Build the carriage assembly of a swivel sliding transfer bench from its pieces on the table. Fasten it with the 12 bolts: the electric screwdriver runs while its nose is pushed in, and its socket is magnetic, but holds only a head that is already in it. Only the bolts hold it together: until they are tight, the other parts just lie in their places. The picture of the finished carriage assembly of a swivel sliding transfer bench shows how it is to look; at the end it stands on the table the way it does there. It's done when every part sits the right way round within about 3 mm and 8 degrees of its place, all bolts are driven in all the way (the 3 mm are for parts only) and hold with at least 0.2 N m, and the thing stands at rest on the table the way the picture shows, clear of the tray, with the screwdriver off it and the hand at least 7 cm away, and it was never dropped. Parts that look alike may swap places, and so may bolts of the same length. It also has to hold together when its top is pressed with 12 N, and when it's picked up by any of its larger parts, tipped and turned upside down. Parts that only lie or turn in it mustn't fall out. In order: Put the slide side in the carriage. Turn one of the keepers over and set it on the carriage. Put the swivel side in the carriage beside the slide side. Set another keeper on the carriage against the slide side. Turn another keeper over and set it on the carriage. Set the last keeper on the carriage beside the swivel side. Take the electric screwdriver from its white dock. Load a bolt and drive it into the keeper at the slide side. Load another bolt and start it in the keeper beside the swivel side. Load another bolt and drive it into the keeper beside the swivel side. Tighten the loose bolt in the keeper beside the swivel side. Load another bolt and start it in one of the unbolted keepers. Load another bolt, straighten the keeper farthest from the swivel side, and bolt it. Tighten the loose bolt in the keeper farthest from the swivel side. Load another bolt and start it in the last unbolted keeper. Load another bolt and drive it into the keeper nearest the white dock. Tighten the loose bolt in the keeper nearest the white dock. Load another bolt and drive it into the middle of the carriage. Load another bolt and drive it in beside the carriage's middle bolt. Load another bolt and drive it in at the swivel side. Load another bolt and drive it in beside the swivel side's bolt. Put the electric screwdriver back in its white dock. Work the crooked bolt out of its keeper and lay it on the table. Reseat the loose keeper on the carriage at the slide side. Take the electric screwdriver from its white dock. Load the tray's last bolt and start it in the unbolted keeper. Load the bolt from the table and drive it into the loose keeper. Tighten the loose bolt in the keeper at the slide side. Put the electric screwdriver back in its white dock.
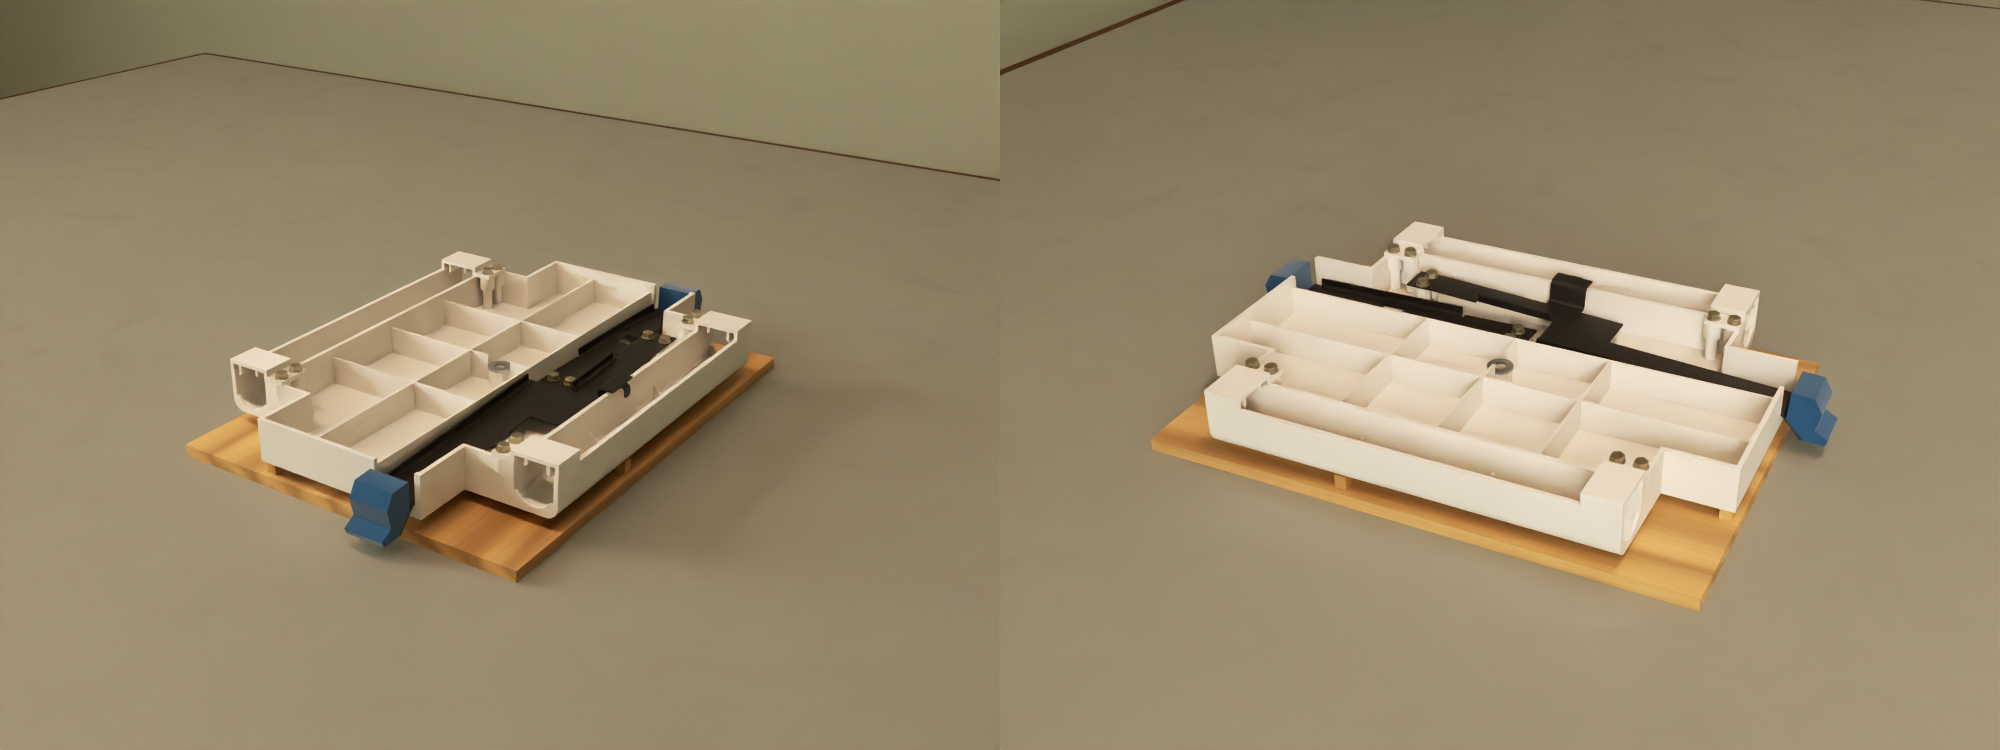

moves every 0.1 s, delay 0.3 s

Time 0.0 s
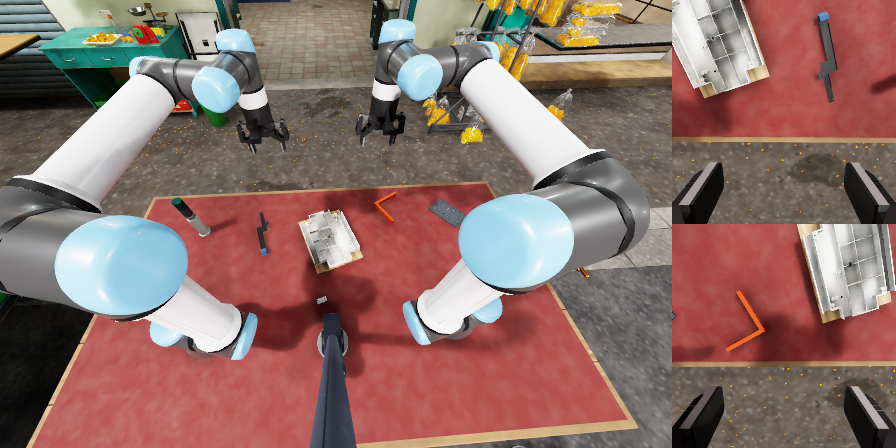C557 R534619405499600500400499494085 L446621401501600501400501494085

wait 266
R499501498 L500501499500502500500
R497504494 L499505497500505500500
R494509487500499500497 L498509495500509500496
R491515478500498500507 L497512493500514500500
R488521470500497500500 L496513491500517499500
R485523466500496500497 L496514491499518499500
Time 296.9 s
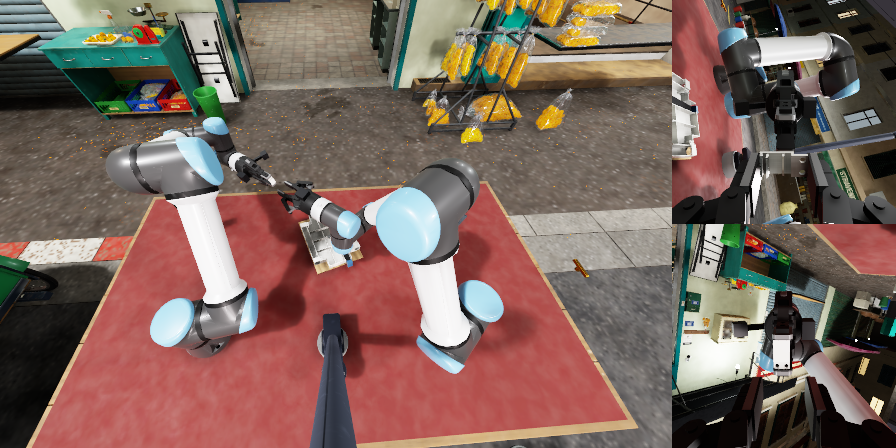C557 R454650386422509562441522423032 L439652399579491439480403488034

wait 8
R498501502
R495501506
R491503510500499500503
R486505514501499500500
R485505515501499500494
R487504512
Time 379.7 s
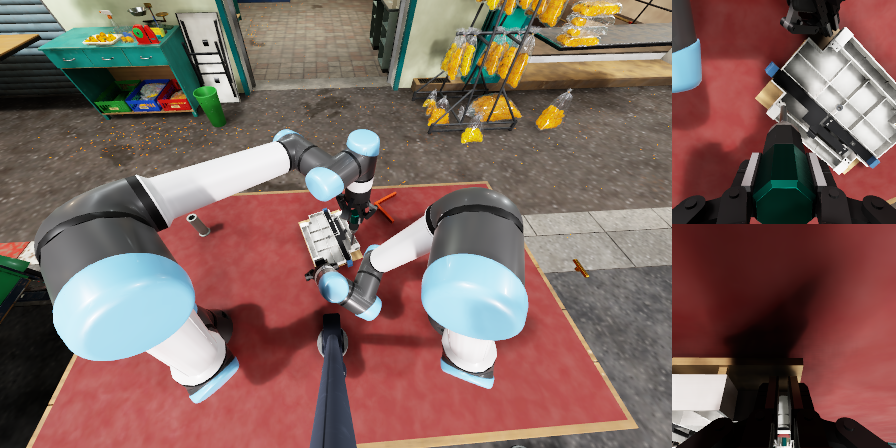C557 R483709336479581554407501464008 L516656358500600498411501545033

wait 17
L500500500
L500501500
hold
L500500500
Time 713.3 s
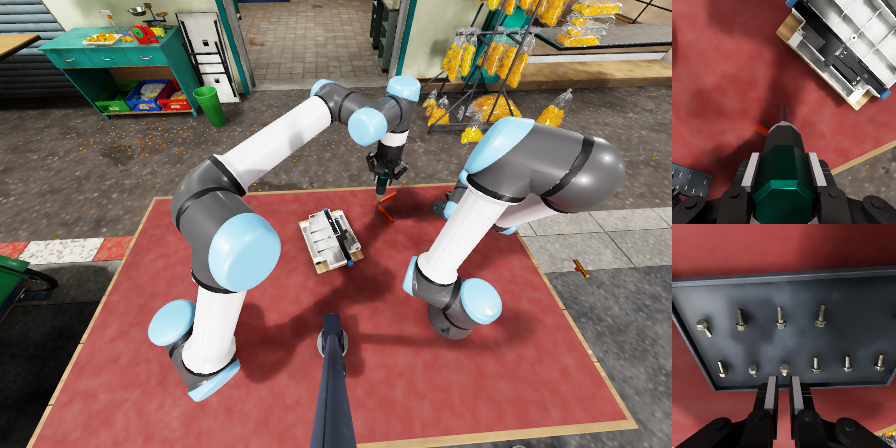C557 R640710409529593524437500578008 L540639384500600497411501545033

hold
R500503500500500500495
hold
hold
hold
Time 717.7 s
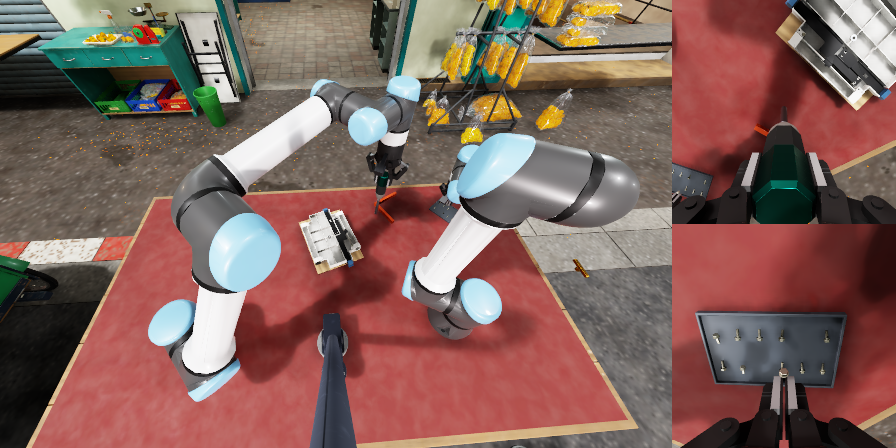C557 R623696406515599504432507573001 L540639384500600497411501545033

R457498494484496511500
R458498494484496512500
R457497494484496512500
R459497494485496512500
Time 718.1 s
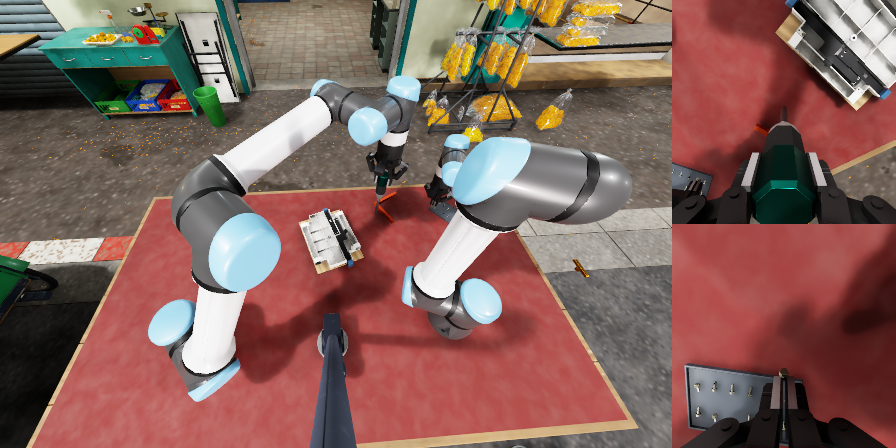C557 R602695403500598479425513565001 L540639384500600497411501545033

R458496493485496512500
R458497493485496513500
R456497494485496514500
R457498494486497514500
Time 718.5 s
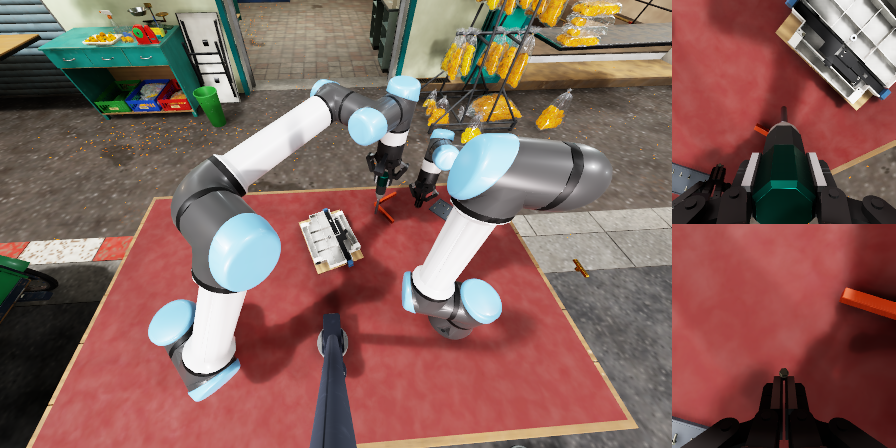C557 R586693401488591461420514558001 L540639384500600497411501545033

R457498494486497514500
R458497493486497514500
R458496492486497514500
R460497492487498513500
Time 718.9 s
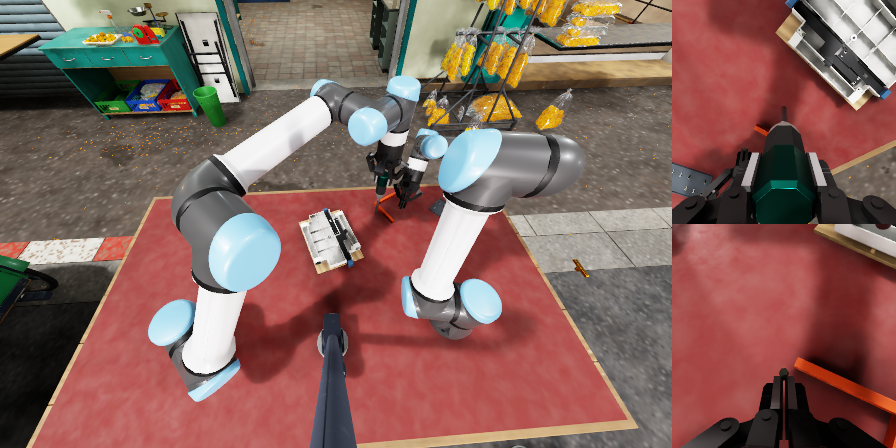C557 R567691398474577442414509551001 L540639384500600497411501545033

R462498490488498512500
R468499484491499509500
R476501478495499505500
R484501479
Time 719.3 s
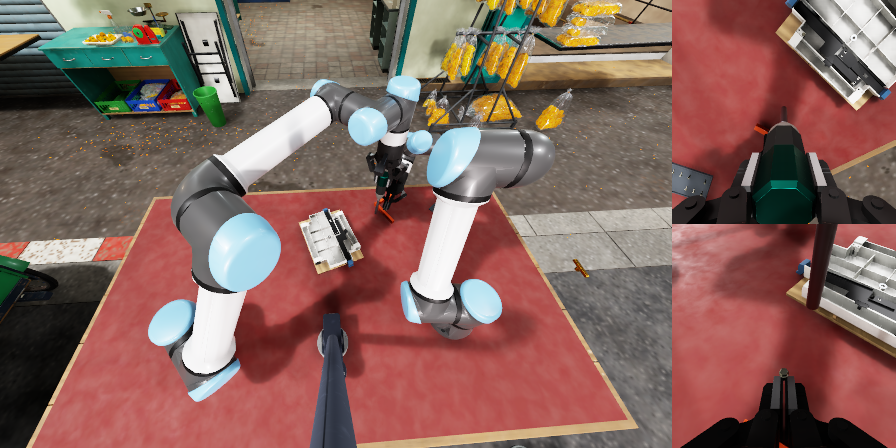C557 R548690393464558427411501545001 L540639384500600497411501545033

R491500484499501501500
R496499491
hold
hold
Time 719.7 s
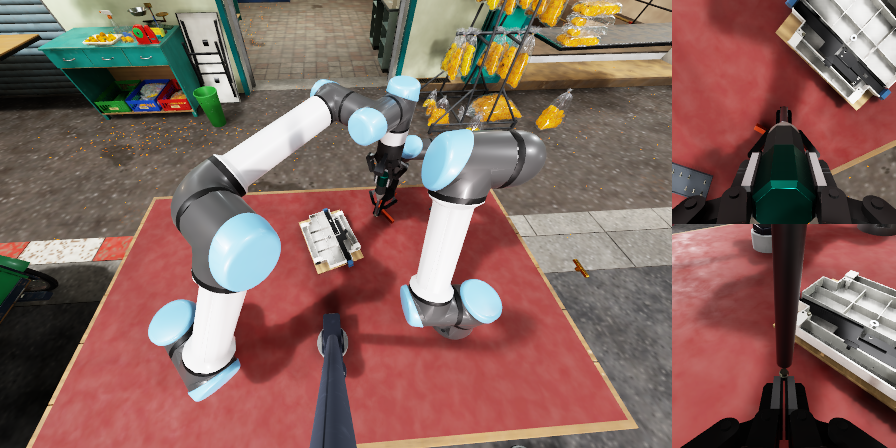C557 R542690386462555425411500545001 L540639384500600497411501545033

hold
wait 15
L498502497
L497503494
hold
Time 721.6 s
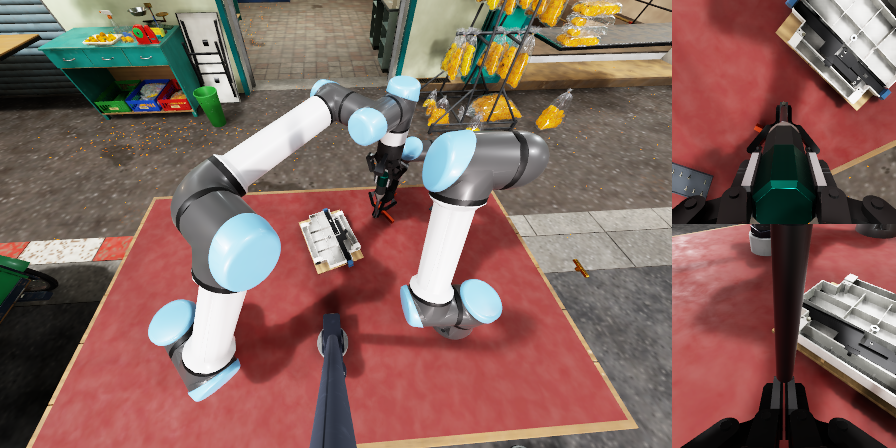C557 R541689385462555425411500545001 L540639384500600497411501545033

hold
L500500500
hold
hold
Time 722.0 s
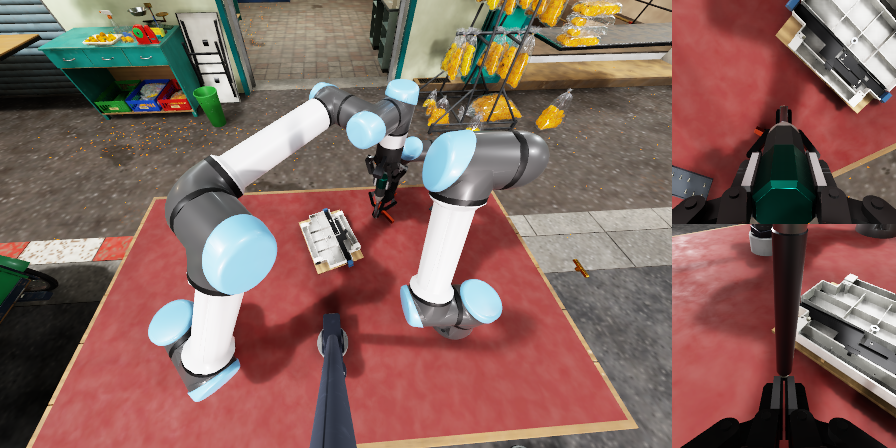C557 R541689385462554425411500545001 L539640382500600497411501545033

L500499500
L500500500
hold
L500500500
hold
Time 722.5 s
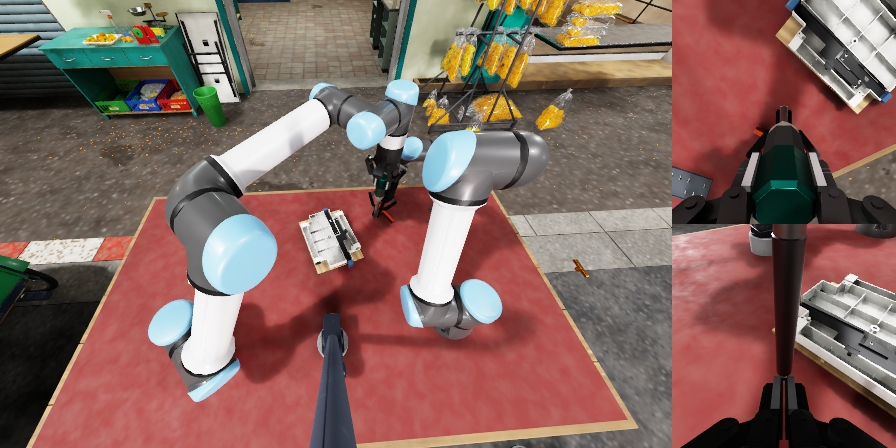C557 R541689385462555425411500545001 L539641382500600497411501545033

L500500500
hold
L500500500
hold
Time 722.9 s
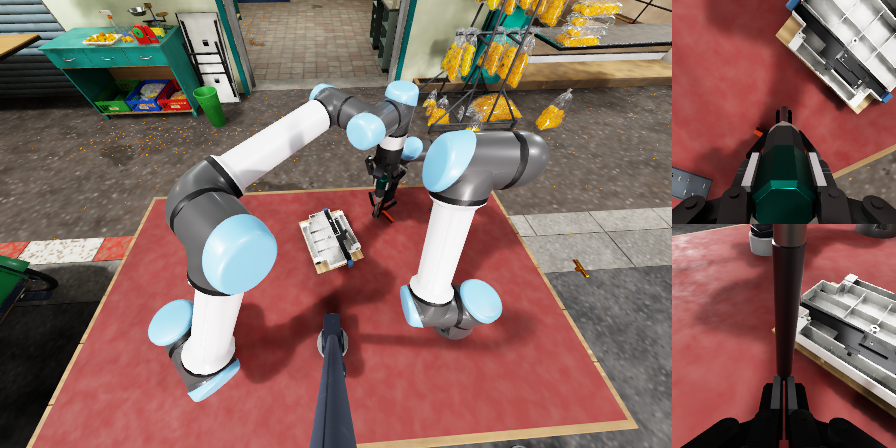C557 R541689385462555425411500545001 L539641382500600497411501545033

L500500500
L500500500500498500500
L500500500500491500500
L500500500500485500500
R500499500 L500500500500482500500
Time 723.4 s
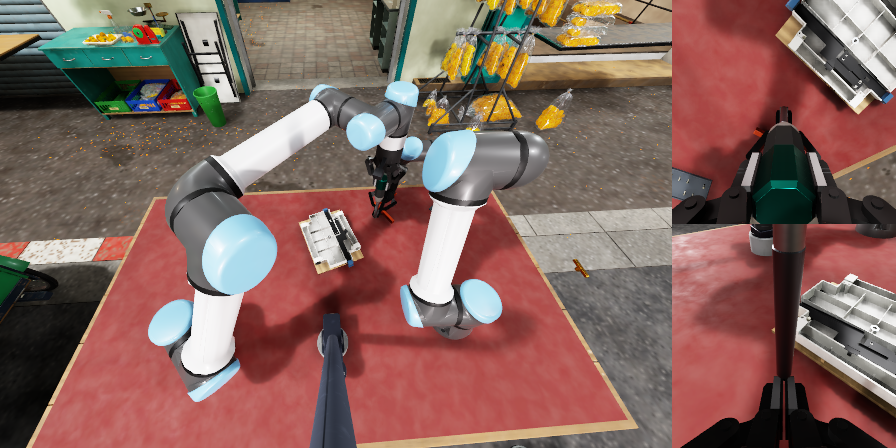C557 R541689385462555425411500545001 L539642382500600497410501544033

L500500500500482500500
L500501500500482500500
L500501500500482500500
L499501500500482500500
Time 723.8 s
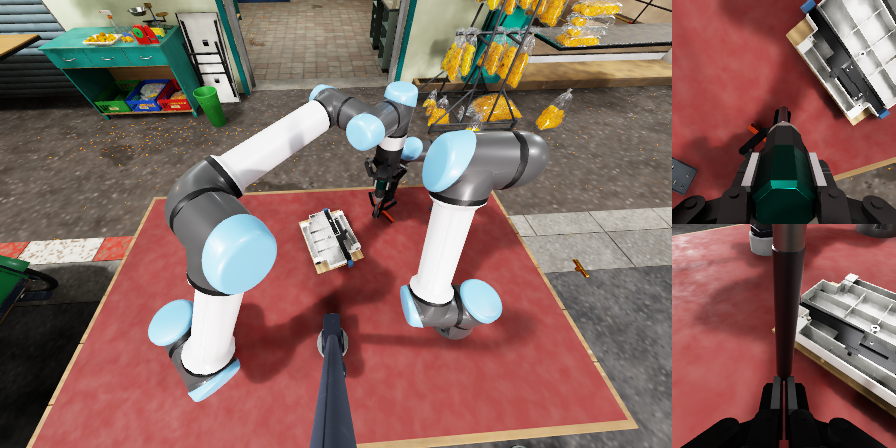C557 R541690385462555425411500545001 L539642382501600496403501523033

L499500500500485500500
L500500500500499500500
L500501500500512500500
L500501500500517500500
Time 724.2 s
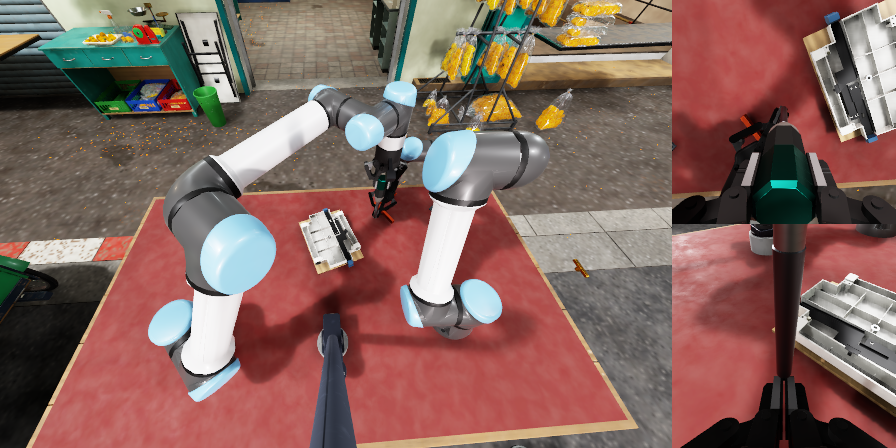C557 R541690385462555426411500545001 L539642382502600496400501496033

L500501500500518500500
L501501500500519500500
L501500500500519500500
L500500500500518500500
